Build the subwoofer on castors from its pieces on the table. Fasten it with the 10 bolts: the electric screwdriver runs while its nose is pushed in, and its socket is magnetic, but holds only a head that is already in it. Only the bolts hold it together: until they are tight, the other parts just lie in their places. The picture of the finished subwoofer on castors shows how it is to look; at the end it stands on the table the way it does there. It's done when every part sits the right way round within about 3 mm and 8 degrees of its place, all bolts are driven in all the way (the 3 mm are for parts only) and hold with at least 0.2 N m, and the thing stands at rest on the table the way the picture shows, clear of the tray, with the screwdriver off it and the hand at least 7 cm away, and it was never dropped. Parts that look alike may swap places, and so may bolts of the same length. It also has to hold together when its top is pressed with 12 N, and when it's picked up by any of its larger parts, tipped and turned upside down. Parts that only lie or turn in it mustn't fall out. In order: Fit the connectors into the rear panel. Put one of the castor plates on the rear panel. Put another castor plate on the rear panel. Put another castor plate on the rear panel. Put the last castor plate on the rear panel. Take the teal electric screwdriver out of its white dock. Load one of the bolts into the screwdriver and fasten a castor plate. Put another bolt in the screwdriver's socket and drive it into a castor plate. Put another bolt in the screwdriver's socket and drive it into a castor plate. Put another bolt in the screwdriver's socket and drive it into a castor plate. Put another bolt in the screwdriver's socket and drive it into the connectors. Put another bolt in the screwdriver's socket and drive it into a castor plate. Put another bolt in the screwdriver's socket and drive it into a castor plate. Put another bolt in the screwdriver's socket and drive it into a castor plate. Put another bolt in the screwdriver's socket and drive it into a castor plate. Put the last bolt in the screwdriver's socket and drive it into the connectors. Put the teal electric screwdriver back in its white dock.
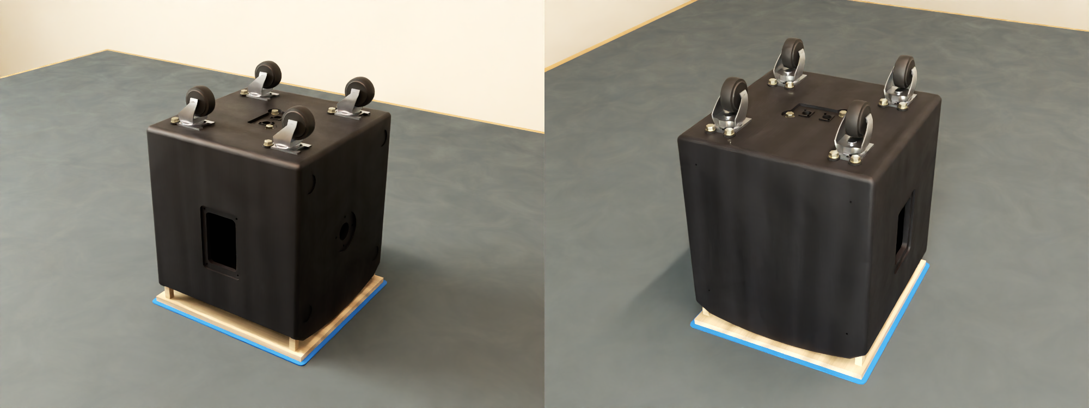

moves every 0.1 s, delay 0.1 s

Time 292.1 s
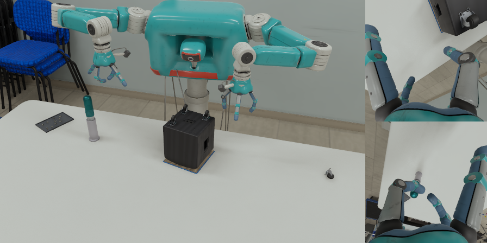C533 R426655566500600499443499418011t500488611i597500608m500513611r404500608e377607620 L557670539499600500402499518078t500549623i596500608m500458624r404500608e625626563

L548495486500487499500t500492500m500512500
L548496486500487499500t500493500m500513500
L547500486500487500500t500489500m500513500
L545507486500488500500t500488500m500512500
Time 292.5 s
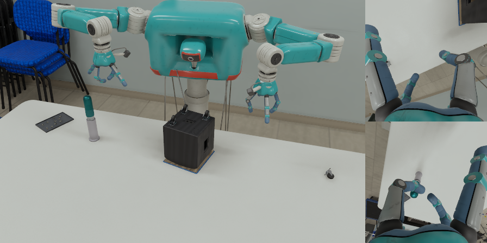C533 R426655566500600499443499418011t500488611i597500608m500513611r404500608e377607620 L578670533500600500400500498053t500539623i596500608m500472624r404500608e638623573

L543515487500487499500t500488500m500506500
L540521488500487500500t500487500m500504500
L539525489500487500500t500495499m500507498
L540527488500487500500t500487494i497500503m500522489r502500502
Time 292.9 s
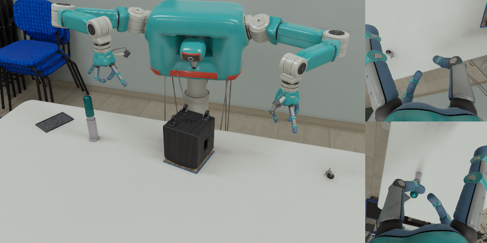C533 R426655566500600499443499418011t500488611i597500608m500513611r404500608e377607620 L596679527500600501402500479031t500524623i596500608m500480623r404500608e645624581

L541528488500487499500t500478487i495500504m500533477r504500504e508503511
Re500500500 L541527489500487499500t500478487i495500504m500529477r505500504
L540527489499488500500t500489495i495500504m500512492r505500504e505506507
L540527489499488500500t500509508i504500497m500478512r497500497
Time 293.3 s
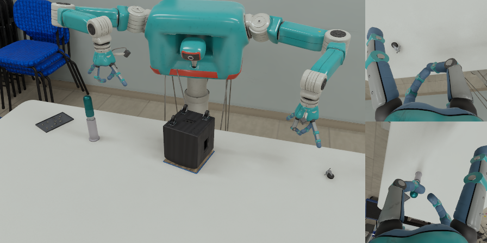C533 R426655566500600499443499418011t500488611i597500608m500513611r404500608e377606619 L614692522500600501408500461000t500510616i591500613m500502612r409500613e648627585

L540523487499487500500i505500496
L539527489500487500500
L537526489500487500500t500503501
L535524490500488499500t500501500i502500498
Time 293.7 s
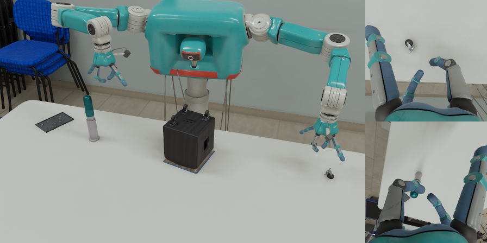C533 R426655566500600499443499418011t500488611i597500608m500513611r404500608e377606620 L633705516499600501419500442025t500519623i595500610m500481623r404500609e647631585

L529520493499490499500i502500498
L520514495499494500500
L511507498500497500500
hold
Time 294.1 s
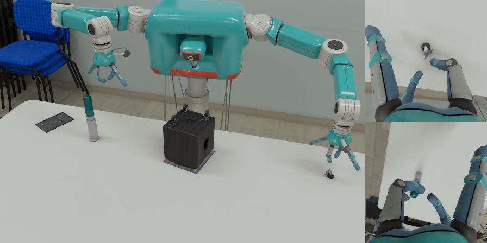C533 R426655566500600499443499418011t500488611i597500608m500513611r404500608e377606620 L640711515500600501424500435026t500519623i595500610m500480623r404500608e646636583

L500499500
hold
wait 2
L500497501499499500500
hold
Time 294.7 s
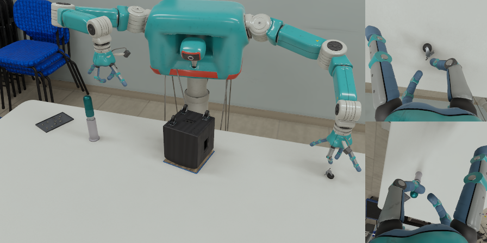C533 R426655566500600499442499418011t500488611i597500608m500513611r404500608e377606620 L640711514500600501424500435026t500519623i595500610m500480623r404500608e646636583

L501498501500500500500
hold
hold
hold
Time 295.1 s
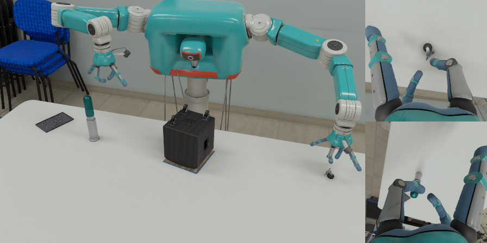C533 R426655566500600499443499418011t500488611i597500608m500513611r404500608e377606620 L641711515500600501424500435026t500519623i595500610m500480623r404500608e646636583

hold
hold
hold
hold
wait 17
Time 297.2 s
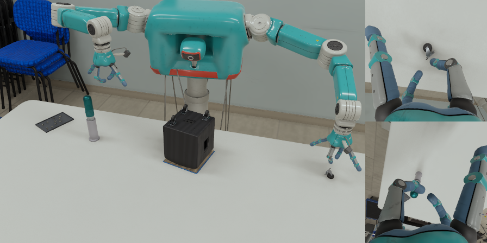C533 R426655566500600499443499418011t500488611i597500608m500513611r404500608e377606620 L641711515500600501424500435026t500519623i595500610m500480623r404500608e646636583

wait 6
Lt500497500i502500498m500503500
L498501500t500495500m500505500
L496504500t500495500
L495509500500499500500t500495500m500505500
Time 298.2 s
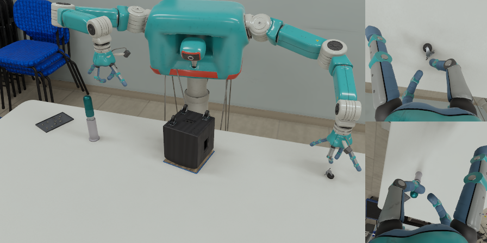C533 R426655566500600499443499418011t500488611i597500608m500513611r404500608e377606620 L640712514500600501424500435020t500516623i594500610m500483623r404500608e645637583

L494513500t500495500m500505500
L494515500500499500500t500495500m500505500
L495514500t500496500m500505500
L497510499500499500500t500493496i501500499m500510495r501500501
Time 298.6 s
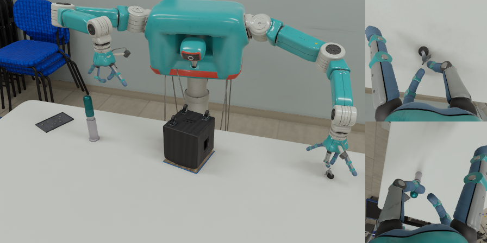C533 R426655566500600499443499418011t500488611i597500608m500513611r404500608e377606620 L638718514500600501425500434008t500510623i594500610m500488623r404500608e643640582

L498505500t500484490i499500501m500523485r503500503
L499501500t500481486i496500503m500527479r505500504
Lt500485490i495500504m500521484r505500504
Lt500486491i494500504m500519486r505500504
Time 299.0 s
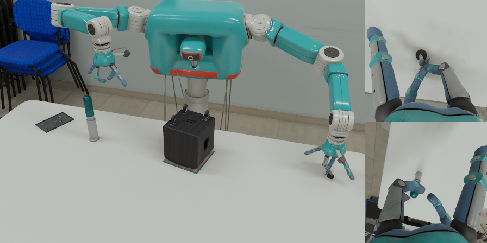C533 R426655566500600499443499418011t500488611i597500608m500513611r404500608e377606620 L637721514500600501426501433000t500504620i591500613m500496619r408500612e642642581

Lt500487492i495500504m500518487r505500504
Lt500488492i494500504m500517488r506500504
Lt500489493i495500503m500515490r506500504
Lt500491494i497500502m500514491r506500504
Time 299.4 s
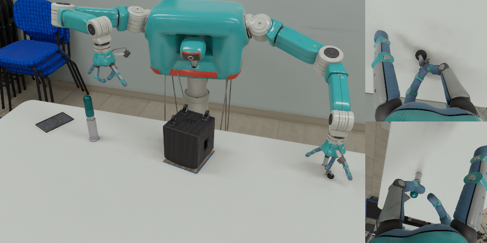C533 R426655566500600499443499418011t500488611i597500608m500513611r404500608e377606620 L637721514500600501426501433000t500504621i585500617m500496620r414500616e642642581

Lt500504502i512500490m500496503r490500492
L501500501i513500490r489500492
L501502501r489500492
L500504501
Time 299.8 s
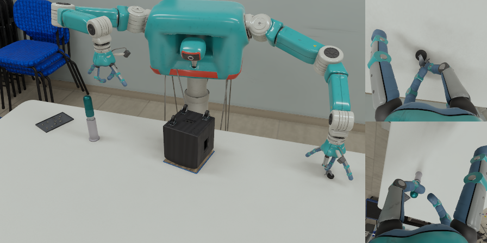C533 R426655566500600499443499418011t500488611i597500608m500513611r404500608e377606620 L637721514500600501426501433001t500507622i593500611m500493622r407500611e642642581

L500504500
L500498501m500498501
Lt500501501m500497502
L501498500
